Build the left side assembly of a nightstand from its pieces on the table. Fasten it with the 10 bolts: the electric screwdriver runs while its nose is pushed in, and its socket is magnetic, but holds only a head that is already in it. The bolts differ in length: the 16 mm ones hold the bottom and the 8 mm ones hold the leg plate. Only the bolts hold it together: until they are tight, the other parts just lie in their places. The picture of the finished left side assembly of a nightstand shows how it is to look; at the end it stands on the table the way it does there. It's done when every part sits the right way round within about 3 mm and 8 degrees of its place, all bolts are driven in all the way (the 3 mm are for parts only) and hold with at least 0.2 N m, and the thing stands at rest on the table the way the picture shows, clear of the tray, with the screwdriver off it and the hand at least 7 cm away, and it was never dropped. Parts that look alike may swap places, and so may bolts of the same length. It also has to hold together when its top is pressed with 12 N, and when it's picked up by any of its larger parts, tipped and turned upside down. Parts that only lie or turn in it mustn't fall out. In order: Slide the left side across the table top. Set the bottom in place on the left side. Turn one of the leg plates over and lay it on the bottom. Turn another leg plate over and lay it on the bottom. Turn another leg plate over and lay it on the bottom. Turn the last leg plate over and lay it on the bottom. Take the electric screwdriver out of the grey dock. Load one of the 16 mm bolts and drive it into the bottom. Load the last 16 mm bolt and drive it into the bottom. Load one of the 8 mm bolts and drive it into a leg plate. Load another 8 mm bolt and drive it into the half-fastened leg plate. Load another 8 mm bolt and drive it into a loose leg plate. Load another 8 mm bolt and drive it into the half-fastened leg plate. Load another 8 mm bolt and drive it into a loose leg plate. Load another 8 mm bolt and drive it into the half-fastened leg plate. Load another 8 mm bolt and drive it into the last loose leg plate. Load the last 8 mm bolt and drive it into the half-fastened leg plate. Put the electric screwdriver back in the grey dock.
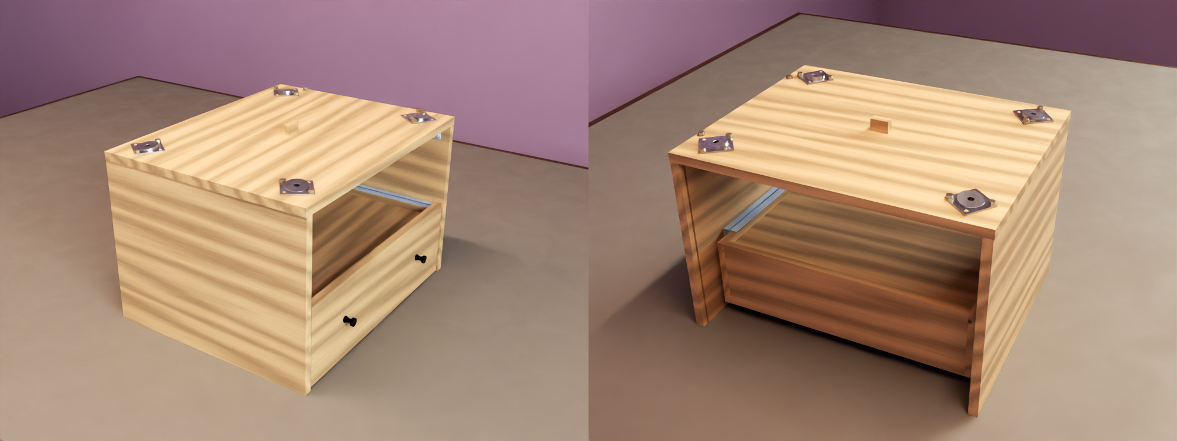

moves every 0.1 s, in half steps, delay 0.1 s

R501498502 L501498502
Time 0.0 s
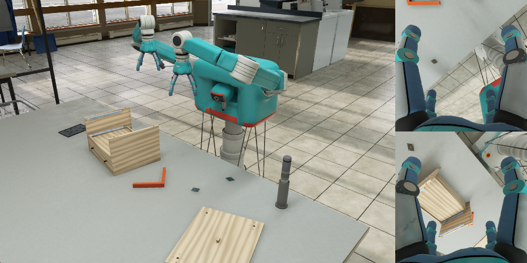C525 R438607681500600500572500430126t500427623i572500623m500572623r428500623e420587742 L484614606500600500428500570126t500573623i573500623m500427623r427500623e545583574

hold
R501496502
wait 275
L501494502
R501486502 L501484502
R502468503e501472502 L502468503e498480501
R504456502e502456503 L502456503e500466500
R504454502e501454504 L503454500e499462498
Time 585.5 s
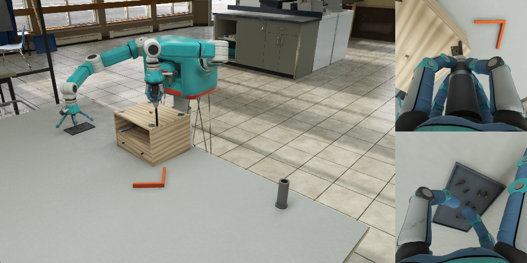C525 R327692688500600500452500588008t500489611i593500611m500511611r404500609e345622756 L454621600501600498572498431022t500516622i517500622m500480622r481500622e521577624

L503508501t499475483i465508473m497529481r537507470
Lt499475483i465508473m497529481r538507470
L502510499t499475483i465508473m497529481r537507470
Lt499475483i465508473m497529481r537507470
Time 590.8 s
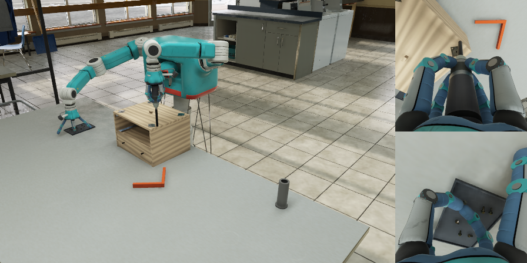C525 R326699684502600496457505590000t500494610i584500618m500506610r414500617e348626753 L454622600501600498572498431022t500516622i517500622m500480622r481500622e521577624

R506496477507500503500i496500502r504500503 Lt499475483i465508473m497529481r537507471
R507508481504500502500r504500502 Lt499475483i465508472m497529481r537507470
R504516488502500503500i498500501r502500501 Lt499475483i465508472m497529481r537507470
R501518497i498500501m500495496r500500499 Lt499475483i465508473m497529481r537507470
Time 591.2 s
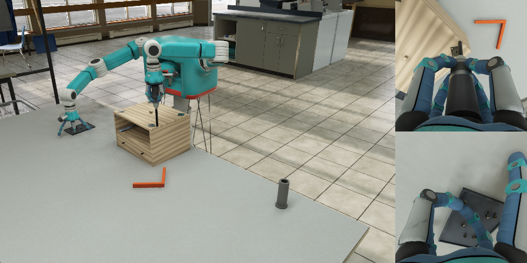C525 R328700680500600499457501590000t500494610i579500620m500506610r419500620e353626745 L454622600501600498572498431022t500516622i517500622m500480622r481500622e522577624

R500512500i498500501r501500500 Lt499475483i465508473m497529481r537507471
R500508500r503500501 Lt499475483i465508472m497529481r537507470
Rr505500502 Lt499475483i465508472m497529481r537507470
Ri498500501 Lt499475483i465508473m497529481r537508471
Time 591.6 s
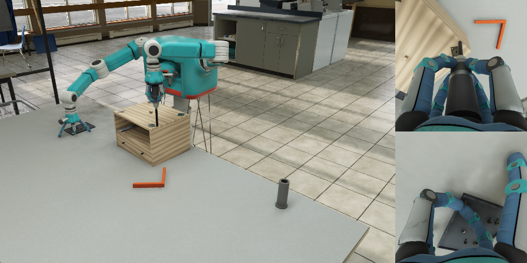C525 R327702680499600500457500590000t500494610i579500621m500506610r419500619e355627743 L454622600501600498572498431022t500516622i517500622m500480622r481500622e522577624

Lt499475483i465508473m497529481r537508471
Lt499475483i465508473m497529481r537507471
Rm500494496r504500502 Lt499475483i465508473m497529481r537507471
Lt499475483i465508473m497529481r537508471
Lt499475483i465508473m497529481r537508471
Rt500502499i499500501m500497498r502500501 Lt499475483i465508473m497529481r537508471
Rt500501500i499500500m500499500r501500500 Lt499475483i465508473m497529481r537508471
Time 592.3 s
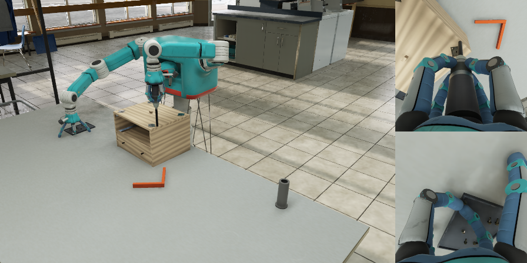C525 R327702680499600500457500590000t500494610i579500620m500506610r420500619e355627743 L454622600501600498572498431022t500516622i517500622m500480622r481500622e522577624

Rt500499500i499500500m500501500r501500500 Lt499475483i465508473m497529481r537508471
Rt500497500i499500500m500503500r501500500 Lt499475483i465508473m497529481r537508471
Rt500496500i500500501m500504500r501500501 Lt499475483i465508472m497529481r537508470
Rt500497500i499500501m500503500 Lt499475483i465508472m497529481r537508470
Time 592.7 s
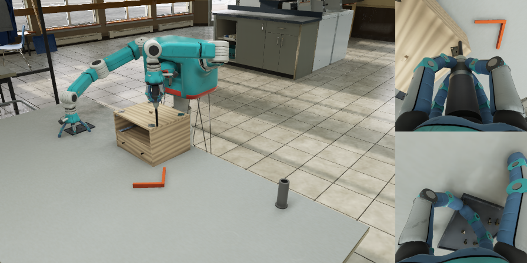C525 R327702680499600500457500590000t500493610i579500620m500506610r419500618e355627744 L454622600501600498572498431022t500516622i517500622m500480622r481500622e522577624

R500502500i499500500 Lt499475483i465508473m497529481r537508471
Ri501500499 Lt499475483i465508473m497529481r537508471
Ri500500499r502500501 Lt499475483i465508473m497529481r537508471
Lt499475483i465508473m497529482r537508471
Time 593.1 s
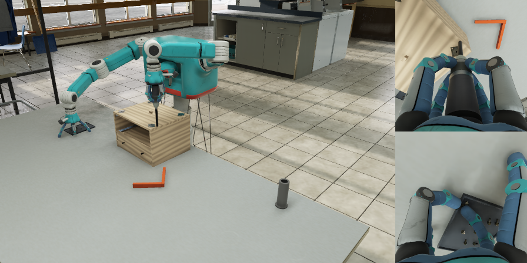C525 R327702680499600500457500590005t500490610i579500620m500509610r418500618e355627743 L454622600501600498572498431022t500516622i517500622m500480622r481500622e522577624

Ri499500500 Lt499475483i465508473m497529482r537508471
Ri499500501r503500502 Li465508472m497529481r537508470
Li465508472m497529481r537508470
Lt499475483i465508473m497529481r537508471
